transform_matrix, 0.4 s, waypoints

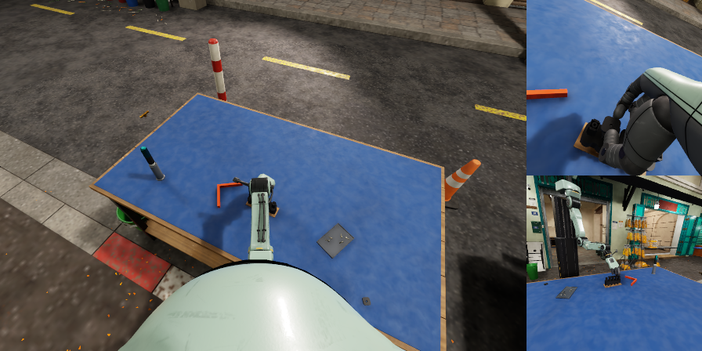R 683 -32 99, 6 26 -96, 83 -54 -10, 11, tips 23 34 129, 24 75 130, 8 54 77, -14 51 69. Base. Camera 104 -7 989, 61 -6 -79, -10 -100 0
matrix: 0.548 0.835 0.056 0.683 0.799 -0.542 0.261 -0.032 0.248 -0.099 -0.964 0.099; gripper: 0.011; thumb: 0.023 0.034 0.129; index: 0.024 0.075 0.130; middle: 0.008 0.054 0.077; ring: -0.014 0.051 0.069
base: 0.000 0.000 0.000

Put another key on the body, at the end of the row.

matrix: 0.547 0.834 0.071 0.688 0.791 -0.543 0.281 -0.024 0.273 -0.097 -0.957 0.098; gripper: 0.000; thumb: 0.022 0.036 0.128; index: 0.024 0.070 0.128; middle: 0.008 0.053 0.077; ring: -0.014 0.050 0.068
